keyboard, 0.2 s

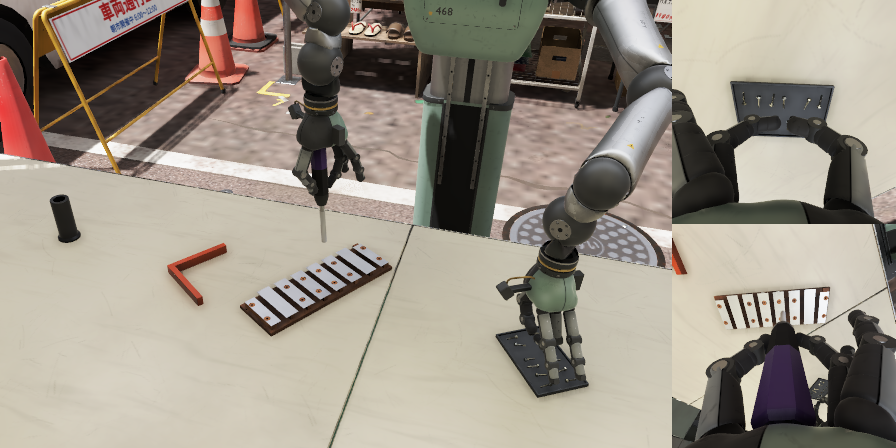R -23 591 1022, 0 100 0, 76 0 65, 21, tips 0 -21 144, 23 77 145, 0 18 145, -23 78 145. L 342 751 781, -5 100 -3, -22 2 97, 6, tips 0 12 129, 23 -102 129, 0 -11 131, -23 -103 129. Base. Camera 808, 0 56 83, 100 -1 0

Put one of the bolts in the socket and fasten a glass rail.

R> x15 L> f11 k1 e8 x1
